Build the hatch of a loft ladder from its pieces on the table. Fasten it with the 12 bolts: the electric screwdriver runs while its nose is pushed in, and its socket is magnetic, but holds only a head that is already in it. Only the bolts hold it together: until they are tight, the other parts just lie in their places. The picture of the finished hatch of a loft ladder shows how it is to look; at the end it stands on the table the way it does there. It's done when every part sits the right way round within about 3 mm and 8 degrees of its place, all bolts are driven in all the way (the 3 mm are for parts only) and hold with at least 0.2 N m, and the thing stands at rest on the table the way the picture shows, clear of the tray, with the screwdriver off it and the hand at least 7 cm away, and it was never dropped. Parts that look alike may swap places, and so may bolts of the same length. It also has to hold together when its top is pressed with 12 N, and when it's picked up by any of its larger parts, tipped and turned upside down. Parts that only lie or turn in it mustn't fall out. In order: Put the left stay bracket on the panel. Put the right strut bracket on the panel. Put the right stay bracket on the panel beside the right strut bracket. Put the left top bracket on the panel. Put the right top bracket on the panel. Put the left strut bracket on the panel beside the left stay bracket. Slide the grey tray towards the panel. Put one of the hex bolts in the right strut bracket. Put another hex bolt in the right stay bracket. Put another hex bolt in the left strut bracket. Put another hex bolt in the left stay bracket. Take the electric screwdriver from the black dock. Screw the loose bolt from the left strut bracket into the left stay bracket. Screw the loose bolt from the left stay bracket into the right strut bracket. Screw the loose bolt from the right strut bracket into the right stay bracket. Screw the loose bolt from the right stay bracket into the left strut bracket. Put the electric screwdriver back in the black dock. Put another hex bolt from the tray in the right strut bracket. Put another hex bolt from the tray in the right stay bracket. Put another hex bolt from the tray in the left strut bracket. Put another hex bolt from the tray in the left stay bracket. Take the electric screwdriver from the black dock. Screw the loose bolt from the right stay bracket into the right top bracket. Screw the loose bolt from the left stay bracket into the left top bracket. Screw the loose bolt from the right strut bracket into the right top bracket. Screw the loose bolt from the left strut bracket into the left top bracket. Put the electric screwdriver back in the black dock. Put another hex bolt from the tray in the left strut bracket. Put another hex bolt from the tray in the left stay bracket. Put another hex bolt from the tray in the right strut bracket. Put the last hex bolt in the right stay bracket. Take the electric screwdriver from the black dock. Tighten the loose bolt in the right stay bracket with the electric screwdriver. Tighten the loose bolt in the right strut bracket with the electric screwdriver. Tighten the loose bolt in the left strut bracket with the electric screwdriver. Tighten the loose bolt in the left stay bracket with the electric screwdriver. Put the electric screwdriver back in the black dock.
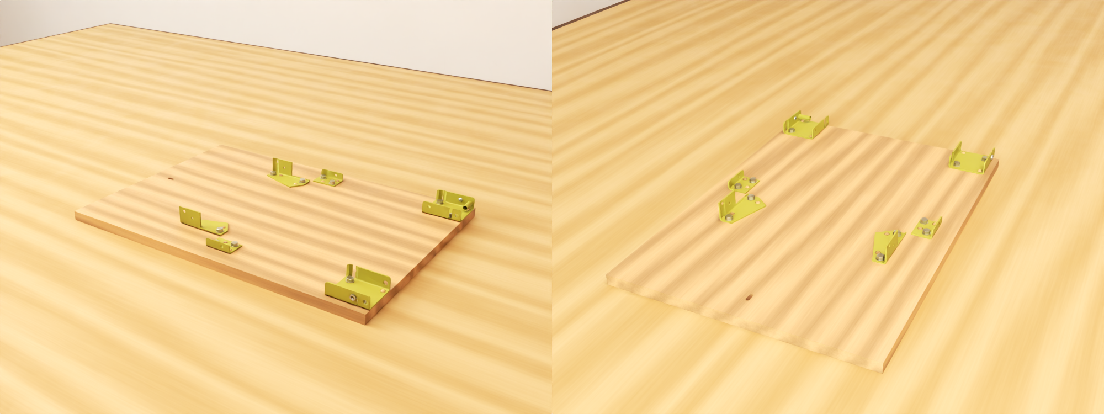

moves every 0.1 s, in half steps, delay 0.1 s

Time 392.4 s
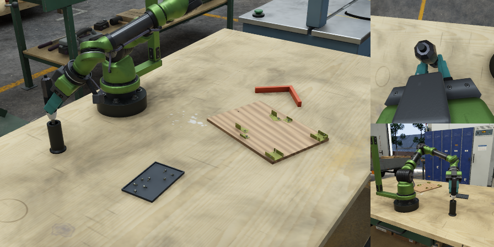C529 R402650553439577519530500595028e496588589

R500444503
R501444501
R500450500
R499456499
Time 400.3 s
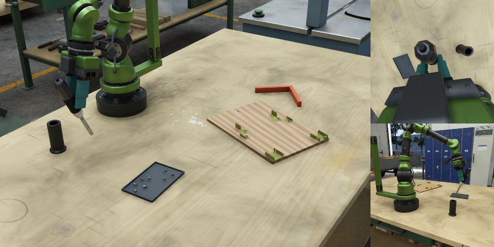C529 R427639528485596475420503560028e454556612

R581510472504440496500
R584510475506438497500
R587510477504438498500
R590510489501440499500
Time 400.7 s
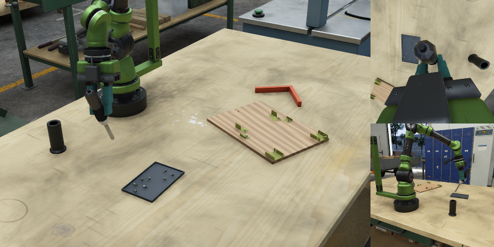C529 R444642521501597476402505518028e455557607

R593508500499440499500
R595506507497438500500
R594506511496438499500
R594506517496438499500
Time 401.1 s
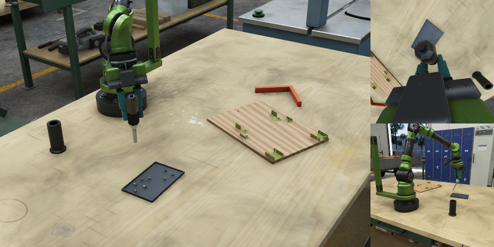C529 R465644520512597479404505471028e458558604

R591504523494440500500
R587506535493440499500
R586508548490440496500
R583508564491440495500
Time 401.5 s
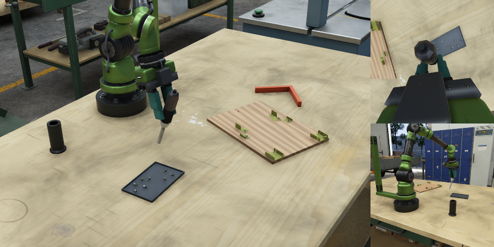C529 R485645526521596483428503431028e458558605

R577506575491440495500
R571504583490440493500
R566504584490440493500
R562504580491440492500
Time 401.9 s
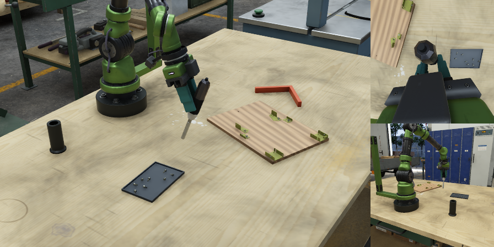C529 R502647541532594487466499406028e454556610

R559504575493438490500
R554506565493438490500
R547508555495440490500
R542508545495440490500
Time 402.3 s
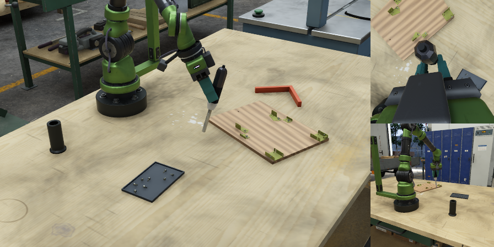C529 R515649558541591499512493401028e453555612

R542508537495438490500
R542510534498438490500
R541510533498440490500e546516477
R541508533498440490500
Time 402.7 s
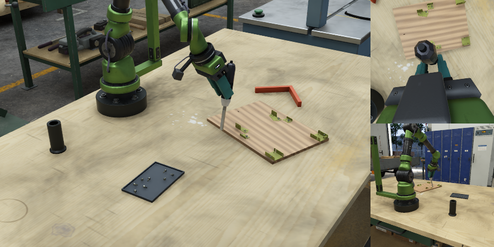C529 R525651567544588517555488417028e459557608

R542508534498438493500
R536508529500446494500
R528506523501456496500
R519502515500470497500
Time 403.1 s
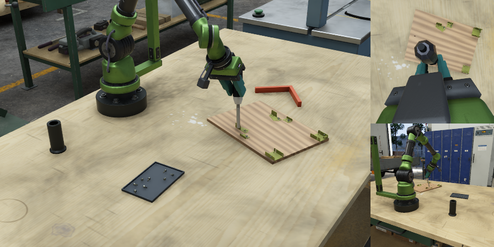C529 R534653574537586535584484449028e469561603

R510500507501486499500
R504500501501496499500
hold
hold
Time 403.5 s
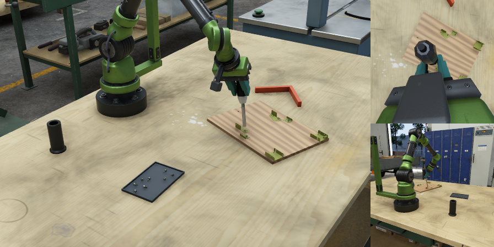C529 R536654576533585540591483461028e472563601

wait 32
R500500497
R500504497
R501508496
R503508497
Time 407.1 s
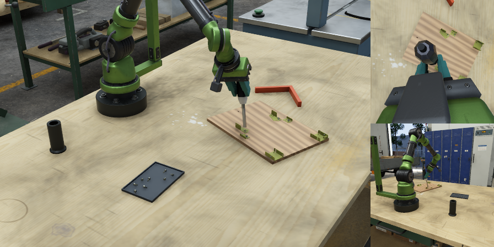C529 R536654575533585540591483461028e472564600

R501506499
R501504499
R499504499
R500502500
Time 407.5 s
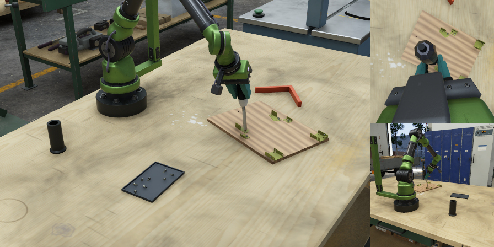C529 R537656575533585540591483461028e473564600

R500502500
R500502500
hold
R499502501
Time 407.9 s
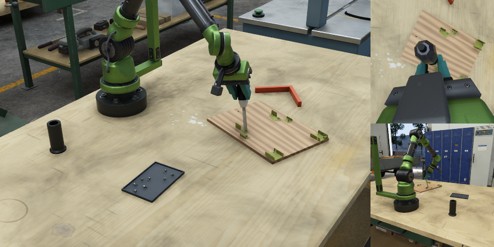C529 R537656575534585540591483461028e473564600

hold
hold
R499502501
hold
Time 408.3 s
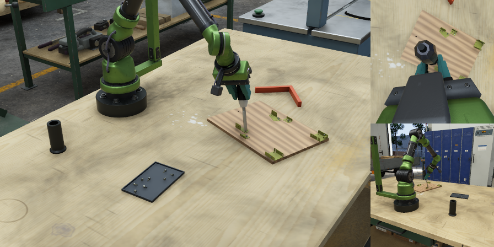C529 R537656575534585540590482461028e473564600

hold
hold
hold
hold
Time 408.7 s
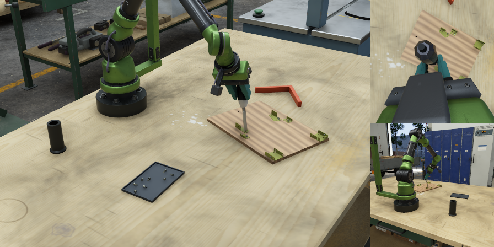C529 R537656575534585540590482461028e473564600

hold
hold
hold
hold
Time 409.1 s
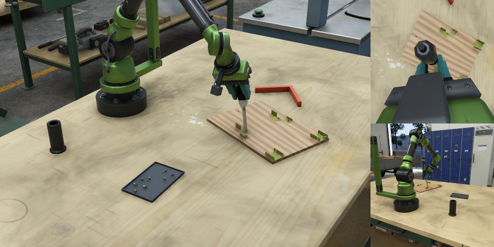C529 R537656575534585540590482461028e473564600

R500502503499500504500
R512506511489504515500
R520508519478508523500
R516510526469506518500
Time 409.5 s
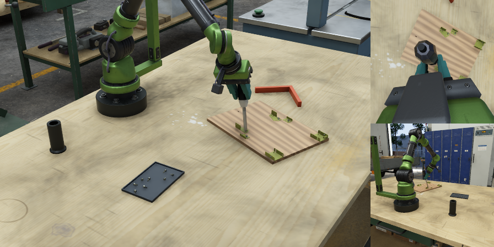C529 R538657576531588536591484461028e474564601

R505514527469504509500
R501514525472502504500
R499516521475502504500
R499514516479502502500
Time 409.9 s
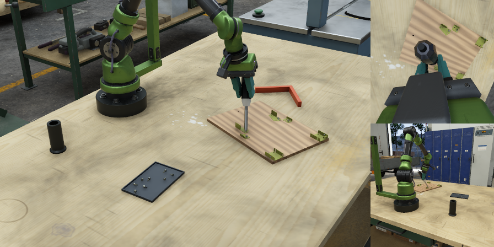C529 R540659582525596514591482462028e472561611

R498512511487502502500
hold
R496504499504500501500
R494500492511500502500
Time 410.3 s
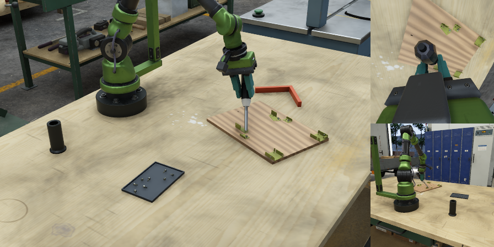C529 R540661584525597502590478464028e471560615

R495496487517502502500
R497496489517502502500
R497496492511500502500
R497496497
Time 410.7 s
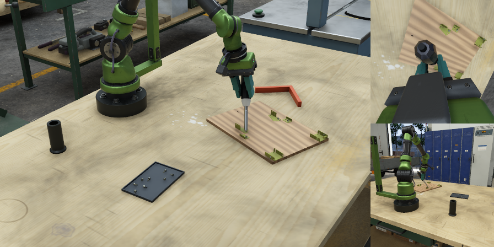C529 R540659582525596511590480462028e472561612

R499496501503502503500
R499494504
R500492503
R500490503501500499500
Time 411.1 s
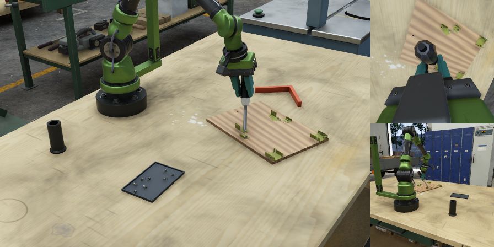C529 R540658582524596513591483461028e472561611

R502488504
R502488507
R500486508
R499488507
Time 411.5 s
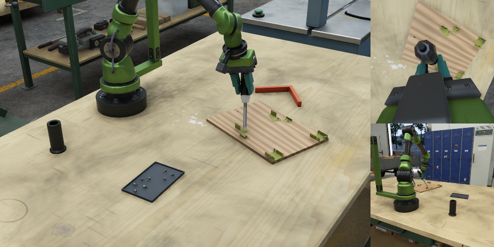C529 R540656583524596514590483461028e471560612

R502490504
hold
R500496500
hold
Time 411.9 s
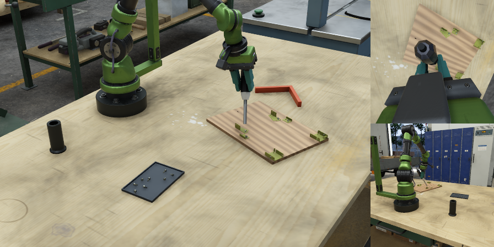C529 R540655584524596514590483461028e470560613

R500498500
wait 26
R503496494504504501500
R505494489511508502500
R509494476521516504500
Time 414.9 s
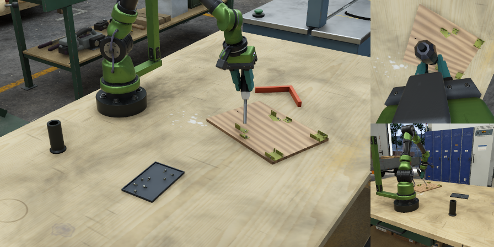C529 R540654584524596514590483460028e470560612

R513494466528524502500
R513494463528526502500e534522469
R512494467526524502500
R508498477518518501500
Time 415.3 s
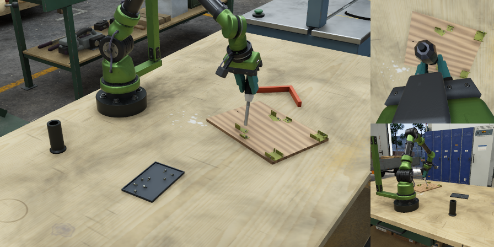C529 R543653577525592528583494444028e476564606

R504500490508510500500
R503500497
R501498499
hold
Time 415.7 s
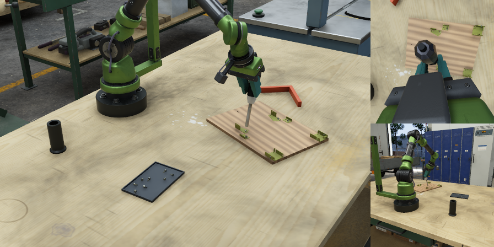C529 R544653574528590534578500437028e478566603

hold
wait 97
R501498501500498500500
R509496508501492499500
R518494519503486494500
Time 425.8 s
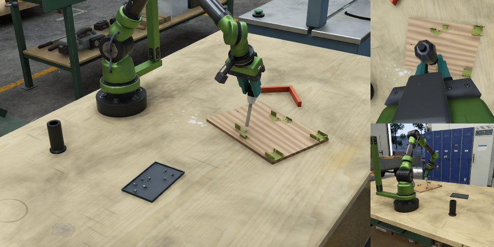C529 R544653574527590534578500437028e479566603

R532492533502474489500
R545490545501462484500
R553494552499456483500
R553500552499456483500
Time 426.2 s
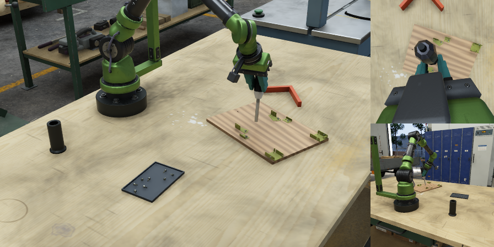C529 R551652581527588540588494454028e481568602

R545504548500462486500
R537506540498470490500
R522504526498482493500
R510500512
